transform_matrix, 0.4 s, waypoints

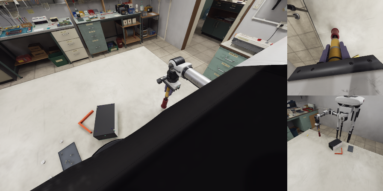R 505 -411 185, 0 -1 -100, 100 0 0, 30. Base. Head -32 52. Camera 233 -40 705, 51 -33 -79, -53 -85 0
matrix: 0.002 1.000 0.000 0.505 1.000 -0.002 -0.007 -0.411 -0.007 0.000 -1.000 0.185; gripper: 0.030
base: 0.000 0.000 0.000
head: -0.564 0.915

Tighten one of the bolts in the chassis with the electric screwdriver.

matrix: 0.003 1.000 0.000 0.505 1.000 -0.003 -0.006 -0.410 -0.006 0.000 -1.000 0.280; gripper: 0.000
